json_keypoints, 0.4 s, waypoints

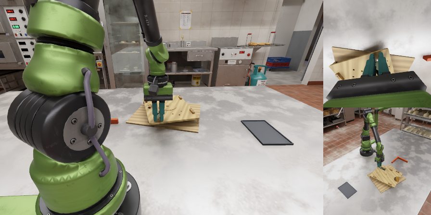R 307 -123 50, 0 1 -100, -4 100 1, 13. Camera -174 -122 314, 90 -2 -43, -3 -100 -1
{"arm": {"points": [307.6, -123.8, 169.7, 308.2, -139.3, 49.5, 306.8, -106.6, 49.8]}}

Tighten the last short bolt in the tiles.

{"arm": {"points": [307.7, -123.6, 169.8, 308.2, -137.3, 49.7, 307.0, -108.4, 49.9]}}
